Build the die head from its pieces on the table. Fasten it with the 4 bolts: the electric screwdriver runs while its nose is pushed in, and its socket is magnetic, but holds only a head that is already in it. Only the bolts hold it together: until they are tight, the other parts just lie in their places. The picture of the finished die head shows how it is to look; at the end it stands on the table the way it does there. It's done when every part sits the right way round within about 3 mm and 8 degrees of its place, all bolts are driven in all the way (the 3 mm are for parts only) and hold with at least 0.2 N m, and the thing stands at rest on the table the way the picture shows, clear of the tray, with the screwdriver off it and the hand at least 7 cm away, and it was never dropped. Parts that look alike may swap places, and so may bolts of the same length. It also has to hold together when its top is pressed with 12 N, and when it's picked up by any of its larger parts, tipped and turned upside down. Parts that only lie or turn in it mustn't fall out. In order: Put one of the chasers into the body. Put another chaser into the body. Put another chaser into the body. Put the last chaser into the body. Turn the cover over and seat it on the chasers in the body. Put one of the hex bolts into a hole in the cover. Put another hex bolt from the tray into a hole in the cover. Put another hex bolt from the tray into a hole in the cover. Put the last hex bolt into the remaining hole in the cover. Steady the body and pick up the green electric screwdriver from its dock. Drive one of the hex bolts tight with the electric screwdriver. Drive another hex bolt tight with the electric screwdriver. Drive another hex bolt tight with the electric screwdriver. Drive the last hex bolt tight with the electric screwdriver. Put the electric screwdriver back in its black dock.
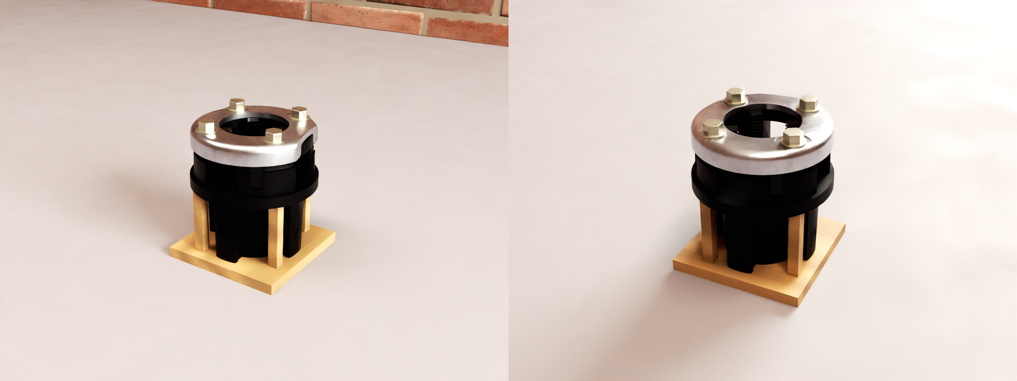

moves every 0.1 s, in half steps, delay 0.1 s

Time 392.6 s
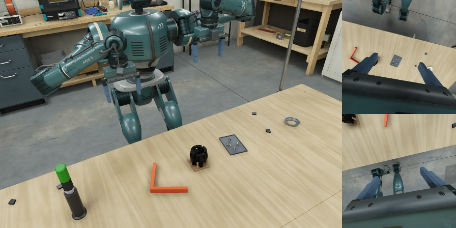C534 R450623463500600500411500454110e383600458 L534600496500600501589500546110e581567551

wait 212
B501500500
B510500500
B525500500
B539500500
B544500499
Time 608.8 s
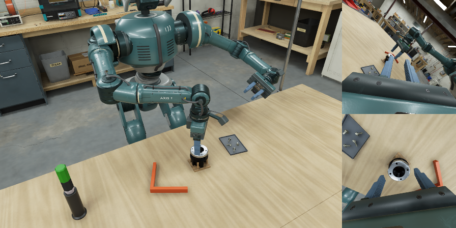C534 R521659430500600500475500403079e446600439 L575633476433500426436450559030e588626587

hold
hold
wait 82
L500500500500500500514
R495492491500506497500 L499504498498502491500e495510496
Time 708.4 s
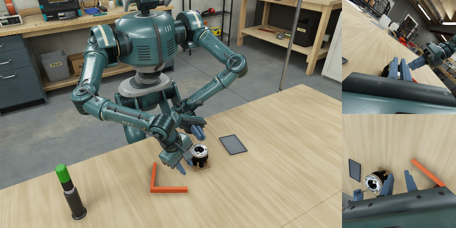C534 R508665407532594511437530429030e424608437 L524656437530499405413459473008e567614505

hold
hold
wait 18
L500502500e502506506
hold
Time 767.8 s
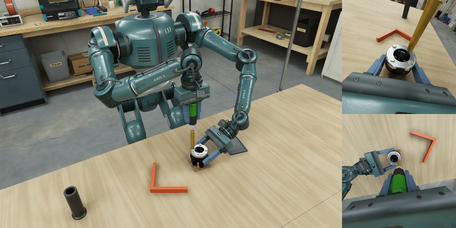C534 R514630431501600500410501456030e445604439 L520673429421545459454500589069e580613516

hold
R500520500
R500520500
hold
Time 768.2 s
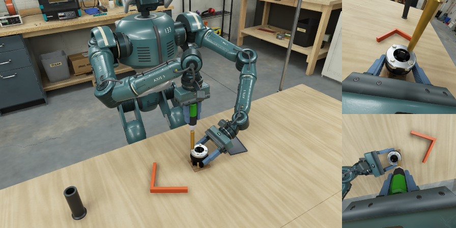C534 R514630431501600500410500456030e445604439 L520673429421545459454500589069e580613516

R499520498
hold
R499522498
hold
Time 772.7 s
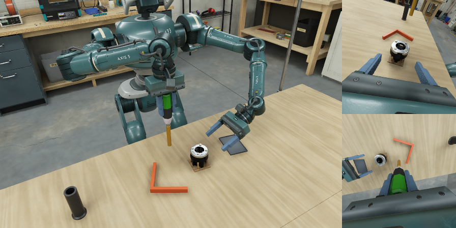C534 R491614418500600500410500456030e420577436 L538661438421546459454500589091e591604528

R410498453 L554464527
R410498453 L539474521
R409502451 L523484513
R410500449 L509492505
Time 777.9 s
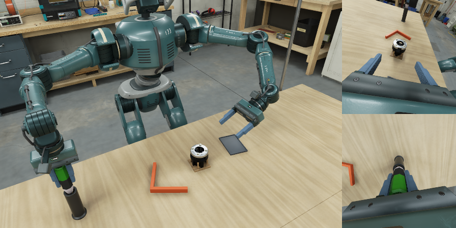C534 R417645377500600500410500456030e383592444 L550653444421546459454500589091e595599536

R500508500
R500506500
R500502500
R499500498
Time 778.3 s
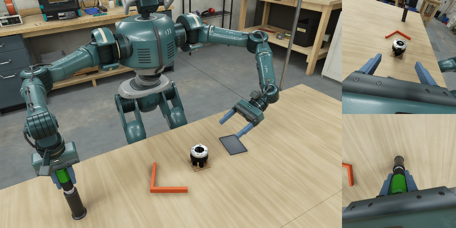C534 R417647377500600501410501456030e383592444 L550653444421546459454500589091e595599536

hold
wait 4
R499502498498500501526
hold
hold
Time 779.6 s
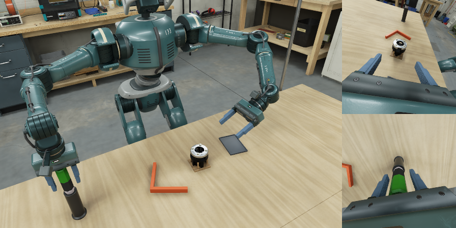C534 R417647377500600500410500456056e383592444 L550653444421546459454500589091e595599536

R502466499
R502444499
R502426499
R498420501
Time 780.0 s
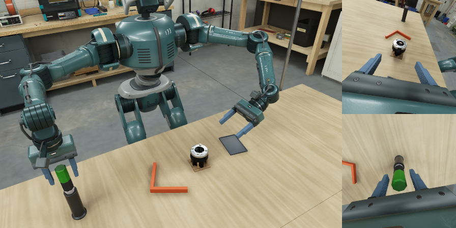C534 R417636377500600500410500456056e383589444 L550653444421546459454500589091e595599536

R498422501e510466497
R500442500 Le499496498
R500462500e509484495
R500484500
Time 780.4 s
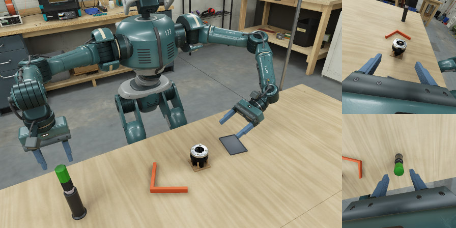C534 R417623377500600500410500456056e385583444 L550652444421545459454500589091e595599536

hold
hold
hold
R500500500
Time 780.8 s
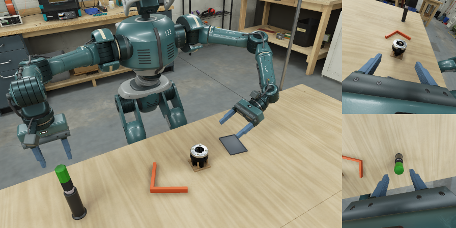C534 R417623377500600500410500456056e385584444 L550653444421546459454500589091e595599537

hold
hold
hold
hold
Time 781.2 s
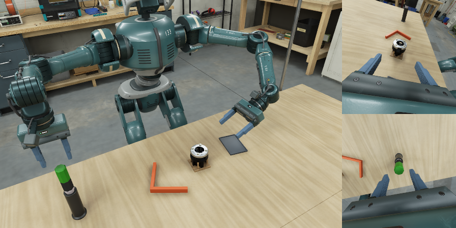C534 R417623377500600500410500456056e385584444 L550653444421546459454500589091e595599537

hold
hold
hold
hold
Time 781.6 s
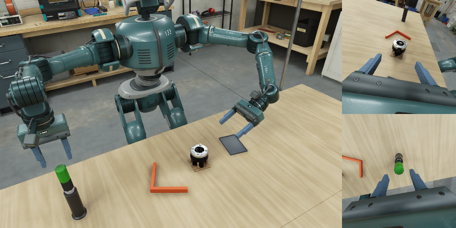C534 R417623377500600500410500456056e385584444 L550653444421546459454500589091e595599537

done
